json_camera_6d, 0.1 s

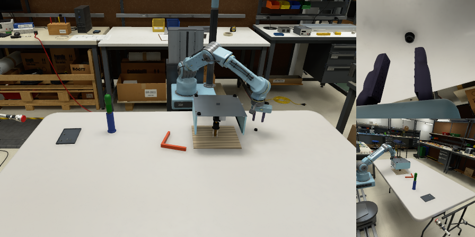R 421 0 1494, -1 87 49, -95 -16 26, 36. Base. Camera 811, 1 -87 -49
{"arm": {"position": [0.421, 0.000, 1.494], "rotation": [-0.306, 0.464, -0.832, -0.952, -0.159, 0.261], "gripper": 0.036}, "base": [0.000, 0.000, 0.000]}

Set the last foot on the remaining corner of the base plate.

{"arm": {"position": [0.423, 0.003, 1.497], "rotation": [-0.305, 0.420, -0.855, -0.952, -0.161, 0.260], "gripper": 0.036}, "base": [0.000, 0.000, 0.000]}
